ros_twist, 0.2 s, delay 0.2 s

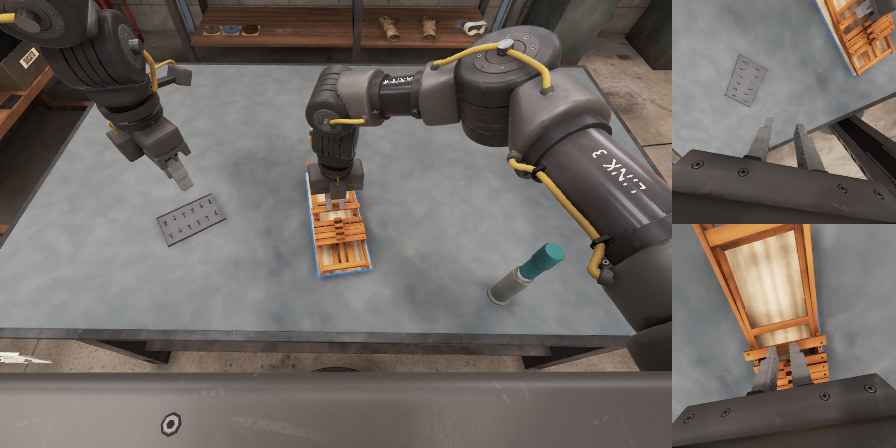R 548 1 66, 1 1 -100, 14 -99 0, 17. L 461 261 265, 0 0 -100, -67 -74 0, 30. Base. Head 0 58. Camera 119 0 663, 53 0 -85, 0 -100 0

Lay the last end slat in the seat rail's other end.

right_twist: {linear: {x: -0.003, y: -0.004, z: -0.014}, angular: {x: 0.00, y: 0.00, z: 0.00}}
right_gripper: {position: 0.010}
left_twist: {linear: {x: 0.000, y: 0.000, z: 0.000}, angular: {x: 0.00, y: 0.00, z: 0.00}}
left_gripper: {position: 0.030}
cmd_vel: {linear: {x: 0.000, y: 0.000}, angular: {z: 0.00}}
head: {pan: 0.00, tilt: 0.00}
